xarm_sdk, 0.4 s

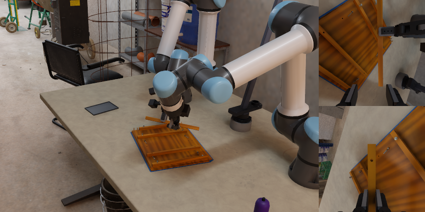R 404 -66 891, 50 37 -78, -63 -47 -62, 10. L 440 78 951, -53 -38 -76, -63 -42 65, 44. Camera 1157 988 1547, -51 -75 -43, -83 55 4
right.set_servo_cartesian([404.4, -66.3, 890.6, -141.4, -0.1, -53.3])
right.set_gripper_position(95)
left.set_servo_cartesian([440.1, 78.2, 951.1, 139.2, -0.6, -55.5])
left.set_gripper_position(437)

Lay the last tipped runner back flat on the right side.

right.set_servo_cartesian([413.4, -60.9, 874.5, -153.4, -0.1, -41.6])
right.set_gripper_position(2)
left.set_servo_cartesian([457.2, 168.5, 969.5, 146.6, -0.2, -48.5])
left.set_gripper_position(519)
